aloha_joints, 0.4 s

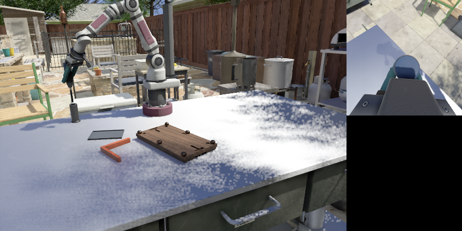R joints 85 17 111 -58 45 75, -70 -449 222, -43 -39 -82, -67 74 0, 34. Camera 1343 -471 444, -88 37 -31, 40 92 -3
[1.479, 0.296, 1.932, -1.020, 0.794, 1.307, 0.42]

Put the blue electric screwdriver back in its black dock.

[1.480, 0.377, 1.985, -1.132, 0.692, 1.508, 0.00]
